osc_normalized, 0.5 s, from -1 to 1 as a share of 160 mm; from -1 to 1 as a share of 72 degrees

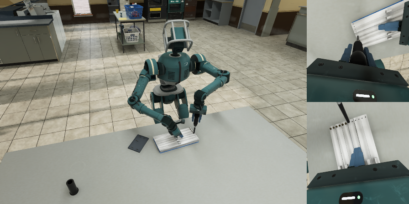R 521 -117 50, 0 58 -81, 100 0 0, 0. L 505 -7 161, 0 0 -100, -50 -86 0, 35. Base. Camera 1366 -572 999, -79 23 -57, 28 96 0

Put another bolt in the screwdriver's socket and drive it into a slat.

[0.000, 0.000, 0.000, 0.000, 0.000, 0.000, 1.00, 0.000, -0.003, -0.003, 0.000, 0.000, 0.000, 1.00, 0.000, 0.000, 0.000]
